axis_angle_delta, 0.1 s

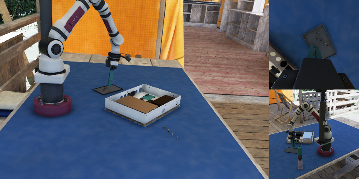R 252 255 48, -11 -2 -99, -15 99 -1, 6. Camera 283 -1167 557, 7 93 -35, 100 -5 8

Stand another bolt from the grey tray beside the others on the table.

position: 1.1 -1.3 1.4; rotation: -0.01 0.12 -0.99 13.0; gripper: 0.4
